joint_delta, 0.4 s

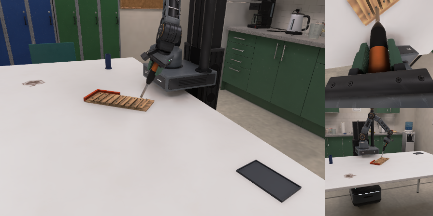R joints -61 17 121 -21 64 42, 268 248 180, 12 -45 -89, 50 -74 44, 33. Torso joints 480. Base. Camera 726 1208 469, -42 -81 -41, -89 45 3

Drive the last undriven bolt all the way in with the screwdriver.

R523455508527504430467 B500500500
